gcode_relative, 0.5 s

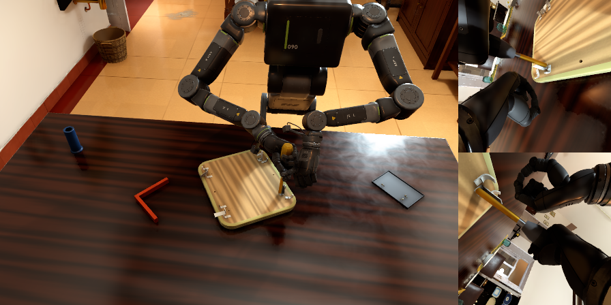R 575 -58 175, 100 0 -10, -1 99 -11, 0, tips 14 58 117, 21 48 123, 5 40 118, -10 39 73, -22 37 70. L 488 28 45, 17 30 -94, -87 50 0, 0, tips 18 -40 106, 19 -51 108, 6 -43 68, -10 -42 61, -21 -40 55. Base. Camera 1302 -142 943, -73 -8 -68, -11 99 -1

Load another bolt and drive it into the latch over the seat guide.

T1 G91 G1 X0.0 Y-0.1 Z3.3
